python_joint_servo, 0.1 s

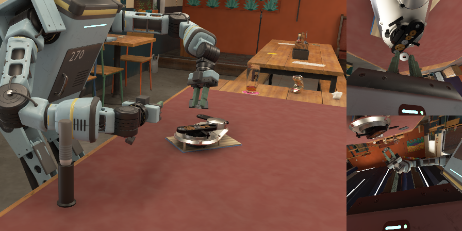R joints 52 51 -34 89 146 -69 89, 481 -208 189, 1 100 0, -100 1 0, 35. L joints 116 24 -106 80 117 -47 107, 576 14 150, 4 -56 -83, 88 -37 29, 25. Torso joints 425. Base. Camera 907 -1389 532, -28 92 -29, 95 31 6
right.servo_j([0.903, 0.884, -0.593, 1.561, 2.544, -1.207, 1.560])
right.gripper.move(0.035)
left.servo_j([2.024, 0.414, -1.843, 1.395, 2.041, -0.827, 1.862])
left.gripper.move(0.025)
torso.move(0.425)
base.move(0.000, 0.000, 0.000)

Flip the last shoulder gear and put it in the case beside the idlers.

right.servo_j([0.901, 0.882, -0.595, 1.558, 2.543, -1.207, 1.559])
left.servo_j([2.098, 0.282, -1.959, 1.276, 2.014, -0.914, 2.142])
left.gripper.move(0.015)
torso.move(0.426)
